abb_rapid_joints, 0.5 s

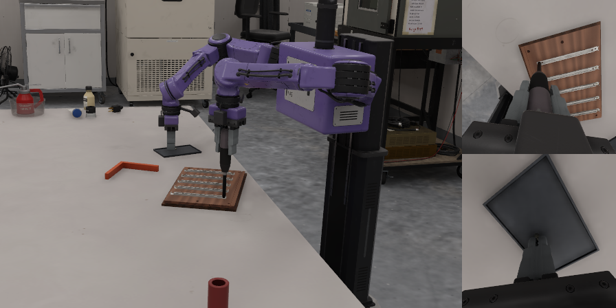R joints 103 67 57 109 -68 -81 81, 461 -322 15, 0 0 -100, 29 96 0, 2. L joints 113 54 70 111 70 102 -123, 470 212 163, 0 0 -100, 57 -82 0, 32. Torso joints 674. Base. Camera 1130 1771 667, -38 -88 -29, -92 39 4
T_ROB_R: MoveAbsJ [103.3,66.8,57.0,108.8,-68.4,-81.3,80.6], vmax, fine, tool0;
T_ROB_R: g_MoveTo 2.2;
T_ROB_L: MoveAbsJ [113.4,54.0,69.9,111.0,70.5,102.1,-123.0], vmax, fine, tool0;
T_ROB_L: g_MoveTo 31.7;
Set_torso [674.2];
Set_base [0.0,0.0,0.0];

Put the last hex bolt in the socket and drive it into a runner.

T_ROB_R: MoveAbsJ [105.5,67.1,57.2,109.6,-66.1,-83.7,82.2], vmax, fine, tool0;
T_ROB_R: g_MoveTo 5.5;
T_ROB_L: MoveAbsJ [113.0,54.0,69.7,110.9,70.6,101.7,-123.0], vmax, fine, tool0;
T_ROB_L: g_MoveTo 21.9;
